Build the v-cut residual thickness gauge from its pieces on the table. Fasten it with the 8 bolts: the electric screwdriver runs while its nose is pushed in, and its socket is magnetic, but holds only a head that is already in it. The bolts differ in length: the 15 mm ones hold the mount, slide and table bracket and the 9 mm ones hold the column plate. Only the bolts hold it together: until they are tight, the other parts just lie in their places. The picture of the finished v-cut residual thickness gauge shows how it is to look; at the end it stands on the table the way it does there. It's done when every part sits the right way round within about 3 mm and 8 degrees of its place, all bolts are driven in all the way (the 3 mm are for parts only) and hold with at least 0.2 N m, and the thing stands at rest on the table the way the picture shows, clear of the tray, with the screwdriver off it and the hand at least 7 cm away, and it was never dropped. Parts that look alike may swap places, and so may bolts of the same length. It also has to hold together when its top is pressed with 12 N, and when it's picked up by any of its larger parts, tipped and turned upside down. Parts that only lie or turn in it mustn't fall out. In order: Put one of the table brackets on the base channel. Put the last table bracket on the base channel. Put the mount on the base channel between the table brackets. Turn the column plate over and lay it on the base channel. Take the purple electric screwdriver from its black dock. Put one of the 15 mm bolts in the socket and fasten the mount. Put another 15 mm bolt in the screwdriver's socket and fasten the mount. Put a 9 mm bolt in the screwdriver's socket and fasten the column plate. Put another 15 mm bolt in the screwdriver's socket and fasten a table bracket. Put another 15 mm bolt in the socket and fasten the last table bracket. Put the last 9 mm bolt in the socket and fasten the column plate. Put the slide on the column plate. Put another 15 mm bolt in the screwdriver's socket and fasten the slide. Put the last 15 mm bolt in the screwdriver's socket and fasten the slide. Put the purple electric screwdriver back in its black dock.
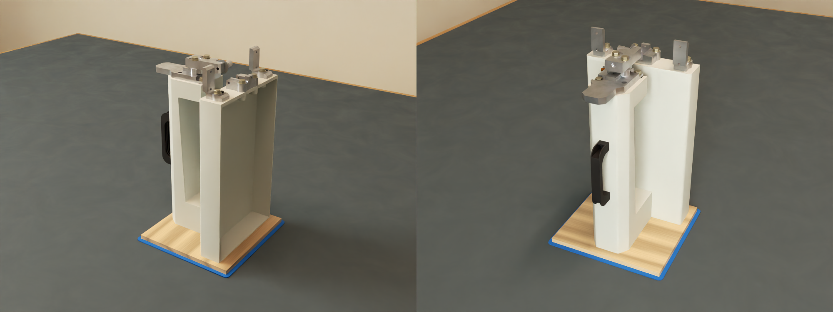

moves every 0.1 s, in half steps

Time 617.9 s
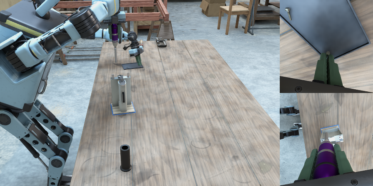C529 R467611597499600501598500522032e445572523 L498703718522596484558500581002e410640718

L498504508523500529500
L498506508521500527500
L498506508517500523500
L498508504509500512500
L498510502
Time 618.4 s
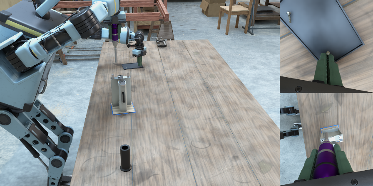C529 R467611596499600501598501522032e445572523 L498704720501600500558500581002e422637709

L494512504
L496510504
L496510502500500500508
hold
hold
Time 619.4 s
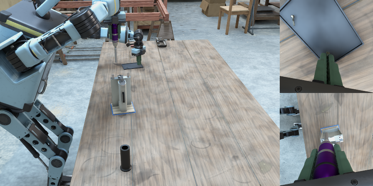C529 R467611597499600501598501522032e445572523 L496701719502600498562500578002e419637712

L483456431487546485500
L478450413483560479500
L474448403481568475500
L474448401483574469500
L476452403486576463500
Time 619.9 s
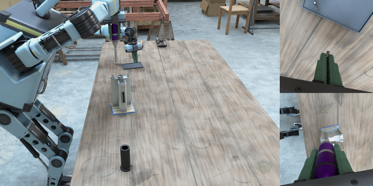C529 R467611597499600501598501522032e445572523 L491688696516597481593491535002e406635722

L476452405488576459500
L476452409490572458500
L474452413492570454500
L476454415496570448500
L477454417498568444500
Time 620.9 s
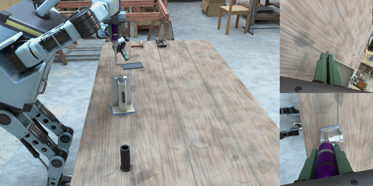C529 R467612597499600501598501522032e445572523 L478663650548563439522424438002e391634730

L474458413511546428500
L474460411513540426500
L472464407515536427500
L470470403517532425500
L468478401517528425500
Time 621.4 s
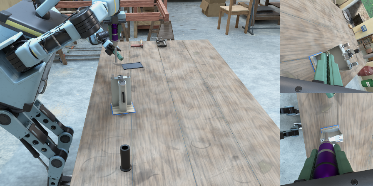C529 R467611597499600501598501522032e445572523 L472654628556539427455440433002e392642726

L466490400517522425500
L472498401515518431500
L482500405513512438500e506604416
L495500420512506452500e502594412
L509498440507502470500e503568426
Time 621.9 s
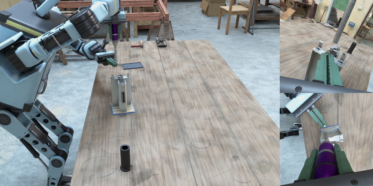C529 R467611597499600501598501522032e445572523 L465652600560512421421494439002e395667707

L513496465503502486500e508538450
L507500484
hold
L500498502
hold
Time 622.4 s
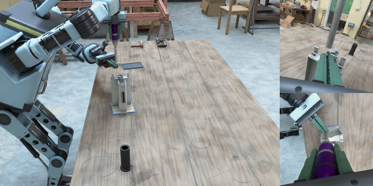C529 R467611597499600501598500522032e445572523 L467651595560509421420500440002e396672701

hold
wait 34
R500500500
R498506498
R498508498
R500508498
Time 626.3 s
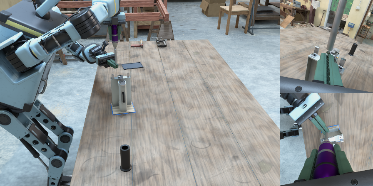C529 R467613596499600501598500522032e446572523 L467651596560509421420499440002e396672701

R500508500
R500508500
R498510500
R498512500 L500498500500500498500
R500514500
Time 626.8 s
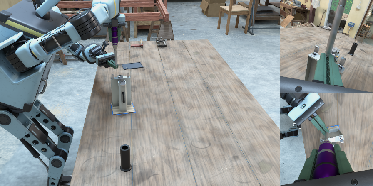C529 R467615596500600501598500522032e446573522 L467652596560510421420500440002e396672701

R500514500
R500514500
hold
R498502500
R498492500
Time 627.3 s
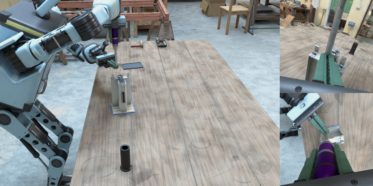C529 R467616596499600501598500522032e446574522 L467652596560510421420500440003e396672701

R498492500 L500496500
R500496500 L500498500
hold
hold
hold
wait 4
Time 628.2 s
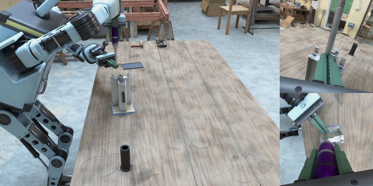C529 R467615596499600501598500522032e446574522 L467651596560509421420500440002e396672701

hold
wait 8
L500500500500500500515
L500500500500500500507
L498500502
L490502512500500500497
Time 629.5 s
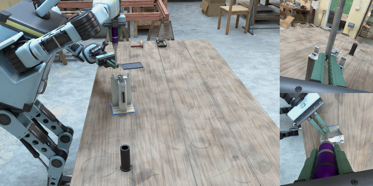C529 R467615596499600501598501522032e446574522 L467651596560509421420500440009e395672701

L481502525500500502500e465502515
L478504541496498512497e451506516
L482508553491496522500
R505498484 L493520572486490541500
R513496465 L506528588479486559500
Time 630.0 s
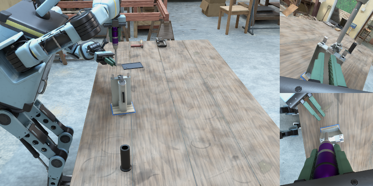C529 R467615594499600501598500522032e446574521 L463654611561517423426477437010e384670709

R525498439 L512536595473480571500
R531496421 L516540597471474577500
R533498419 L516540595471470579503e470460539
R529502429 L516538591471466577500
R520514451 L516536589471462575497
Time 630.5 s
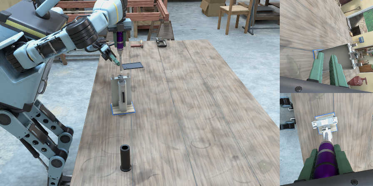C529 R475616575499600502598500522032e445577507 L467665636560540431480423439012e375659720

R511520474 L514534585471458573500e485474519
R504516490 L512534585473454571500
L512534587473452567500
R500500500 L510534585475448565500
L511532583475444565500
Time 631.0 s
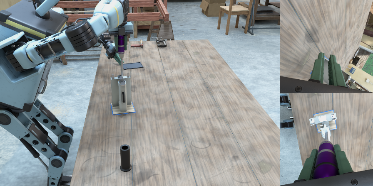C529 R476619573499600501598500522032e445579503 L470674659556561444554422469010e372653724

L510532585477440561503
L510534587478436559500
L510534585480434555500
L510532585480432551497
L510534589482430549500
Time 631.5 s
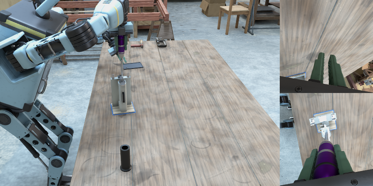C529 R476619573499600501598500522032e445579504 L473682682548579461588461528010e374651726

L510534595484426547500
L510534599486424543500
L512534603488424540500
L512538595491430532500
L511544583493440526503
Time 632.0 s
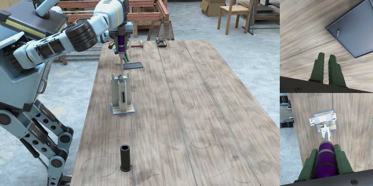C529 R476619573499600501598500522032e445579504 L476692707537590479557495582010e379650725

L504546552497460518500
L501540524500476510497
L500524508
L500508502
hold
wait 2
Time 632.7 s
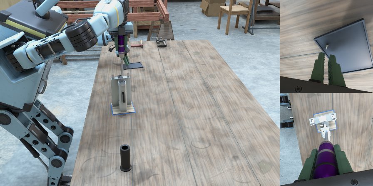C529 R476619573499600501598500522032e445579504 L477699713534593483544500590009e381653724

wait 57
R500500500
R502502500
R502506500
R502504500
R500502500
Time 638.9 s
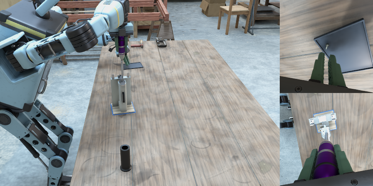C529 R476620573499600501598501522032e445579504 L477699713534593484544500590009e381653724

R500502500
hold
R500502500
R500504500
R500504500
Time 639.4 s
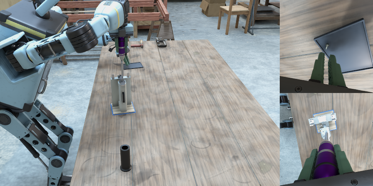C529 R476621573499600501598501522032e445580503 L477699713534593484544500590009e381653724

R500504500
R498504500
R498504500
R500504500
R502504500
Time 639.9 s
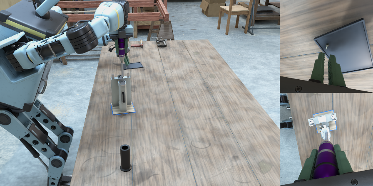C529 R476622573499600501598500522032e445580503 L477699713534593484544500590009e381653724

hold
R500498500
hold
hold
hold
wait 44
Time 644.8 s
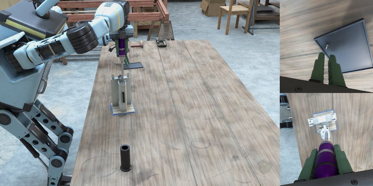C529 R477623573499600501598501522032e445581503 L476699713534593484544500590009e381653724

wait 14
R498500500
R498504500
R500508500
R500514500
R500516502
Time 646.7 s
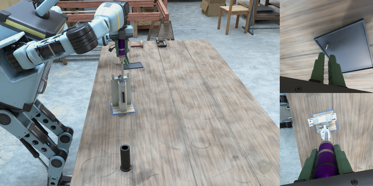C529 R476623573500600501598500522032e446581503 L476699713534592484544499590009e381653724

R500514502
hold
R502512500
hold
hold
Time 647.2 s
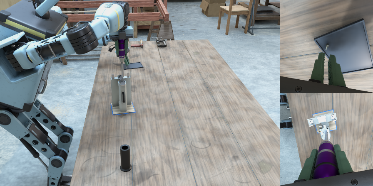C529 R476624573499600501598500522032e446581503 L476699713534593484544500590009e381653724

hold
hold
hold
hold
hold
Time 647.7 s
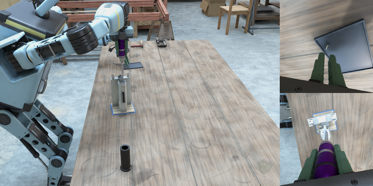C529 R476624573499600501598500522032e446581503 L476699713534593484544500590009e381653724

hold
hold
hold
hold
hold
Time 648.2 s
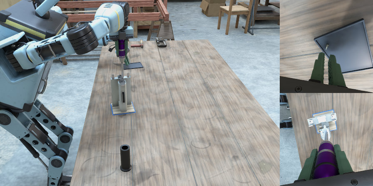C529 R476624573499600501598500522032e446581503 L476699713534592484544500590009e381653724

R502510500
hold
hold
R500510500
hold
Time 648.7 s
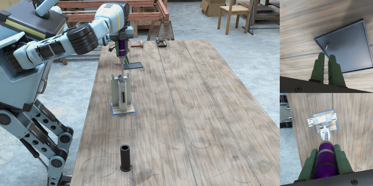C529 R476624573499600501598500522032e446581503 L476699713534592484544499590009e381653724

R500510500
hold
hold
R502512500
hold
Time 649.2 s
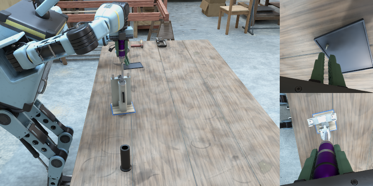C529 R476624573499600501598500522032e446582503 L476699713534592484544499590009e381653724

hold
hold
hold
hold
hold
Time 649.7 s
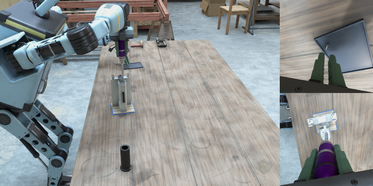C529 R476625573499600501598500522032e446582503 L476699713534592484544500590009e381653724

R500510500
hold
hold
R502512500
hold
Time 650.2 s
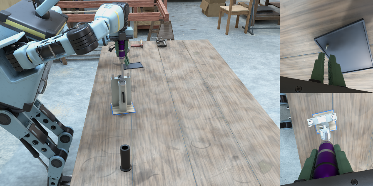C529 R476625573499600501598500522032e446582503 L476699713534592484544500590009e381653724

hold
hold
R500512500
hold
hold
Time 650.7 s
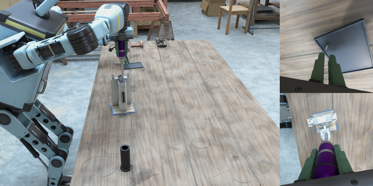C529 R476625573500600501598500522032e446582503 L476699713534592484544499590009e381653724

hold
R500512500
hold
hold
hold
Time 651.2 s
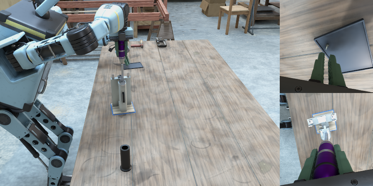C529 R476625573500600501598500522032e446582502 L476699713534592484544500590009e381653724

hold
hold
hold
hold
hold
